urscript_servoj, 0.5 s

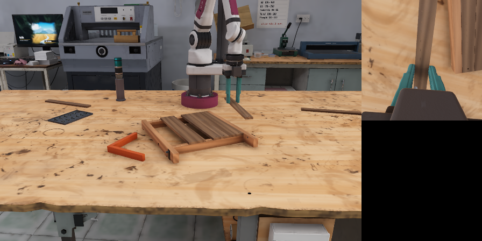R joints -28 17 140 -4 27 10, 220 124 79, -1 1 -100, 17 -99 -2, 26. Camera 1349 -32 384, -94 -4 -33, -4 100 -1
servoj([-0.4968, 0.2950, 2.4468, -0.0732, 0.4631, 0.1663])
rq_move(172)

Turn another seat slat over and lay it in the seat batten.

servoj([-0.0881, 0.3560, 2.3219, -0.1487, 0.5361, -0.3541])
rq_move(191)
